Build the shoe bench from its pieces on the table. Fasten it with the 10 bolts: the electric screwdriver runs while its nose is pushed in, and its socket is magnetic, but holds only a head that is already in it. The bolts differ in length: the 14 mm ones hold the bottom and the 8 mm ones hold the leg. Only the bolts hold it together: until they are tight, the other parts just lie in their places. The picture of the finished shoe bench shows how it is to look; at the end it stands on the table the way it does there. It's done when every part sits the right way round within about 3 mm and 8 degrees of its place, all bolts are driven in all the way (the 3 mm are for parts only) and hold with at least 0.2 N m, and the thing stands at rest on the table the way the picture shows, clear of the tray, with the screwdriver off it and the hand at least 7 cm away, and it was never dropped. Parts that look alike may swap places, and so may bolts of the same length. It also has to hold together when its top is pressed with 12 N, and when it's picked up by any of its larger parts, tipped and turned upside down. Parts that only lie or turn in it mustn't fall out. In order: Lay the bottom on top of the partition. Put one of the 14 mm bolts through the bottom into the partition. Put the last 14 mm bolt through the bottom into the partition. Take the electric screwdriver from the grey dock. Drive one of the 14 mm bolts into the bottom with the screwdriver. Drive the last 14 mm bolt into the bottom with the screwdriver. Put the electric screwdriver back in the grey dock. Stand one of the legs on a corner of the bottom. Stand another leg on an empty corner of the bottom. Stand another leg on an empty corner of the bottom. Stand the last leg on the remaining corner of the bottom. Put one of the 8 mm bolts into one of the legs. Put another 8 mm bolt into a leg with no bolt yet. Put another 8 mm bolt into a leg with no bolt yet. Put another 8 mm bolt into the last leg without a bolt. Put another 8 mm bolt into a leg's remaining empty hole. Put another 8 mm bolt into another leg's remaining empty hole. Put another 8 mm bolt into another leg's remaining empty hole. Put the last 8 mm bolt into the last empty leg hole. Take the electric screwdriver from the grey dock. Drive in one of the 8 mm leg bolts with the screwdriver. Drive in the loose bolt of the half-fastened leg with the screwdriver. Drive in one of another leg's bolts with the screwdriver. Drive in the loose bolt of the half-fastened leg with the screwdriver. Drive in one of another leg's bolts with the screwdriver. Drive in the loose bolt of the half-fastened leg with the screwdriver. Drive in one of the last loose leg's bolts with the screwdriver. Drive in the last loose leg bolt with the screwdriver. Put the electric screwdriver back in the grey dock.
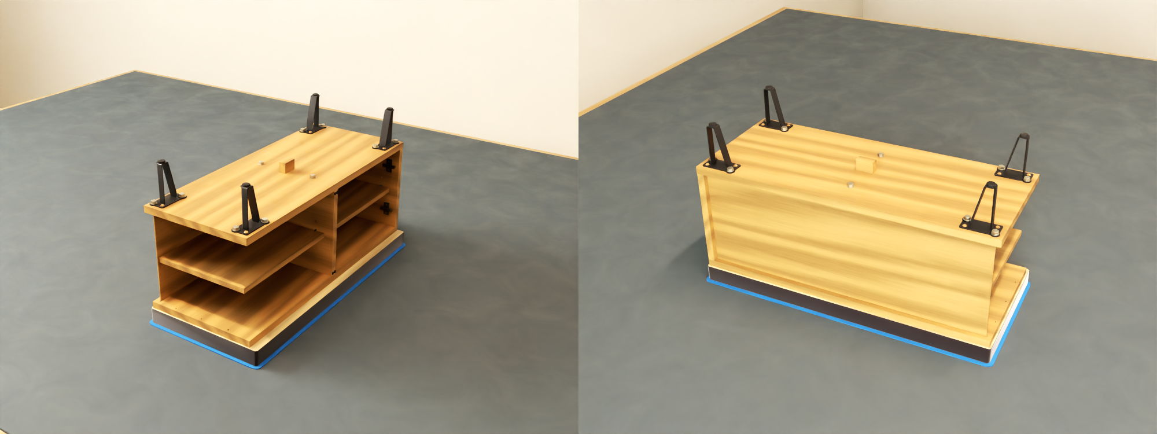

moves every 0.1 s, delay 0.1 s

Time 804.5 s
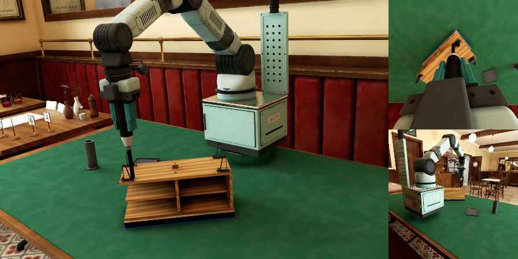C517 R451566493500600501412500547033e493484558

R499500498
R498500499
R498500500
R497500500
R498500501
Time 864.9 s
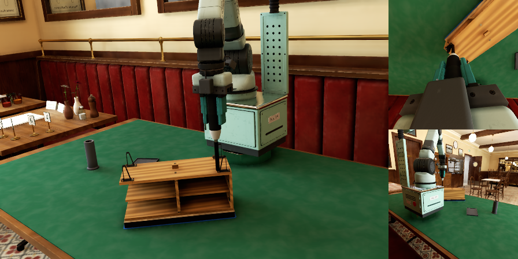C517 R510569500500600500412500547033e522465567

hold
hold
hold
hold
hold
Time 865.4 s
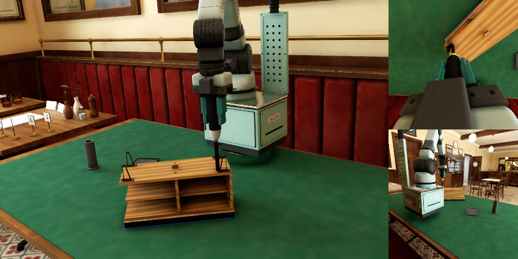C517 R510569500500600500412500547033e522465567

hold
hold
hold
hold
hold
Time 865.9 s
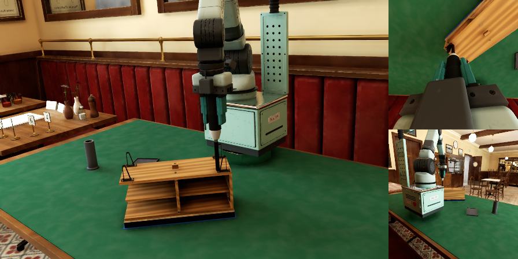C517 R510569500500600500412500547033e522465567

hold
hold
hold
hold
hold
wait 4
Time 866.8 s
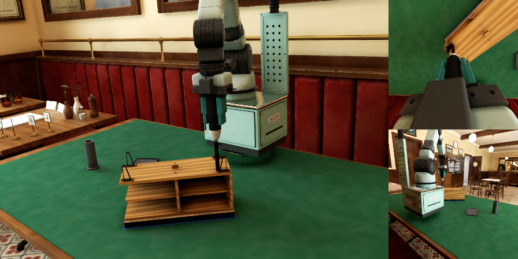C517 R510569500500600500412500547033e522465567

hold
hold
hold
hold
hold
hold
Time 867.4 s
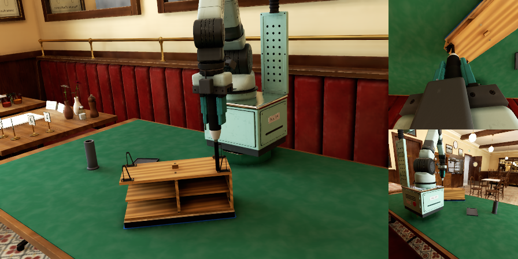C517 R510569500500600500412500547033e522465567

hold
hold
R500504501
R500498501
R499489501
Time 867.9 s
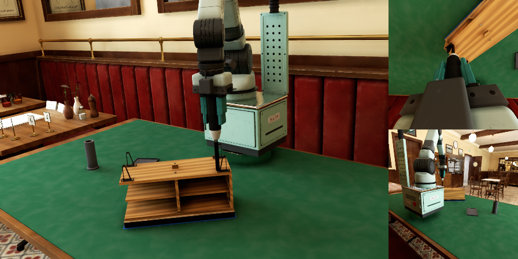C517 R510568500500600500412500547033e522465568

R499478502
R499468501
R509468492501500501500
R521477483
R524497482501500501500
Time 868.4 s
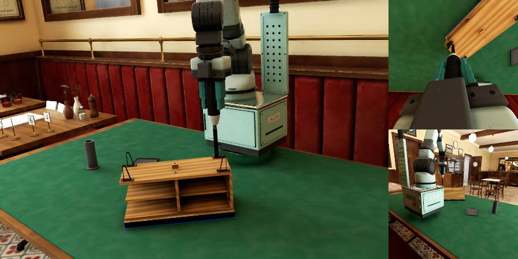C517 R512556498499600500412499547033e525463571

R517516488
R509523494
R503519498
R501510500
R500503500
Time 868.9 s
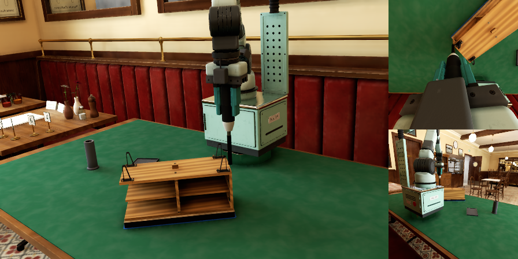C517 R519563494499600501412498547033e526466565

hold
hold
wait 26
R500499501
R499500503
R499501506
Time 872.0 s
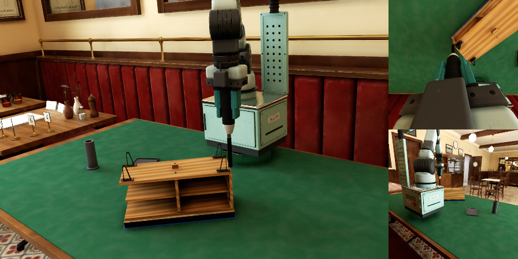C517 R519564495499600501412498547033e526466566

R499503507
R499504506
R499504503
R499502501
R499501500
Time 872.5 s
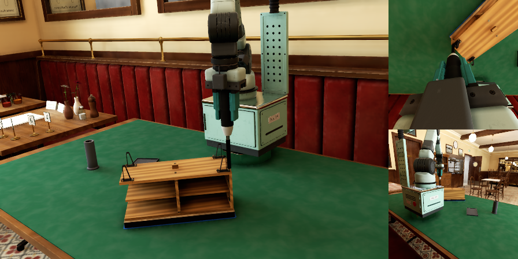C517 R518566497499600501412498547033e526465566

R499501500
R500501500
hold
hold
hold
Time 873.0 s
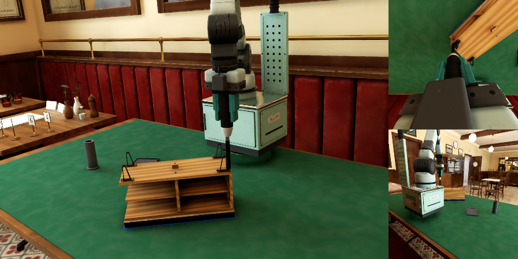C517 R518566497499600501412498547033e526466566

hold
hold
hold
hold
hold
